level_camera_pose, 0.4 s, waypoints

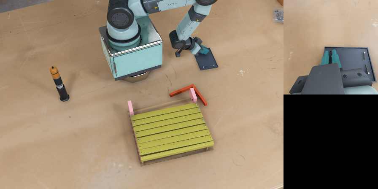R 284 1198 1236, 71 64 29, 37 0 -93, 12. Camera 1219, -4 78 62, 100 5 0
R571799559571564529537500407012

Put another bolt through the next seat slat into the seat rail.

R571799559571564528537500407009
